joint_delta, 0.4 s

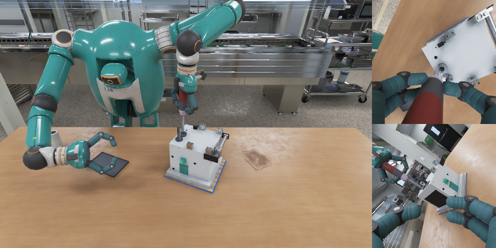R joints 65 17 -33 49 -53 74 -130, 527 91 159, -22 97 -7, 61 8 -79, 34, tips 0 -26 130, 12 25 131, -12 25 131. L joints 131 87 -117 110 -62 78 71, 406 314 253, -13 -6 -99, 83 54 -14, 21, tips 0 19 128, 12 -16 130, -12 -21 129. Torso joints 460. Base. Camera 1057 323 607, -84 0 -54, 0 100 0

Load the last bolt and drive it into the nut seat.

R501500500499500500500499t500500500i500500500m500500500 L497499498501496495500486t500488493i500510494m500511495 B500500500
